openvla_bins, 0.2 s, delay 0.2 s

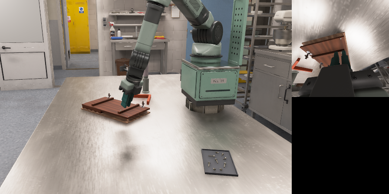R -90 30 1152, -29 82 50, -65 21 -73, 12. Camera 443, 0 -96 -29

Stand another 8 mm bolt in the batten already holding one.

149 131 110 114 152 123 33
